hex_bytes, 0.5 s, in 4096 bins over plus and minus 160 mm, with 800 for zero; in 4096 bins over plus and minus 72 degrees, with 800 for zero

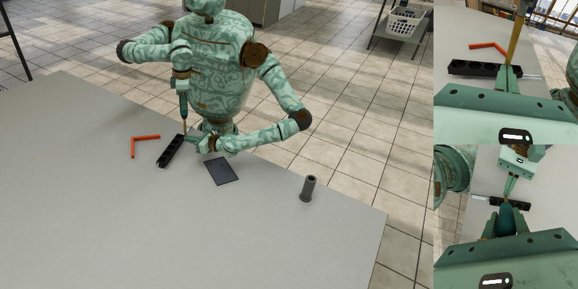R -111 614 999, 1 100 2, 7 1 -100, 32. L -103 783 995, -86 22 47, 48 0 88, 1. Base. Camera 866, 2 63 77, 100 -3 0

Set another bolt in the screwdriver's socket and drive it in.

7FE8087FD80880062BCCD800800800800800800FF8800800800
